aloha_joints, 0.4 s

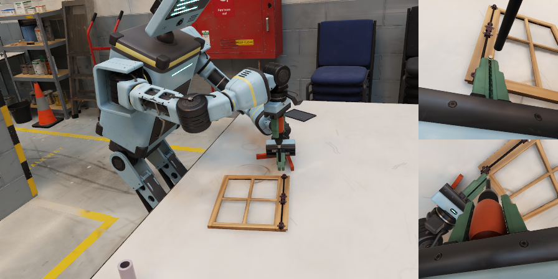R joints 107 21 -73 79 -101 101 67, 574 -108 198, 0 1 -100, -20 -98 -1, 38. L joints 66 11 -55 70 -86 35 -62, 575 -96 49, 25 -91 -34, -96 -26 0, 2. Torso joints 419. Base. Camera 908 -1286 755, -42 81 -42, 91 41 -11
[1.149, 0.190, -0.961, 1.215, -1.498, 0.617, -1.083, 0.02, 1.859, 0.362, -1.281, 1.375, -1.760, 1.767, 1.173, 0.34, 0.419, 0.000, 0.000, 0.000]

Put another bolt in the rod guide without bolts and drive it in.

[1.149, 0.190, -0.962, 1.216, -1.499, 0.617, -1.081, 0.03, 1.856, 0.358, -1.284, 1.364, -1.765, 1.761, 1.166, 0.00, 0.419, 0.000, 0.000, 0.000]
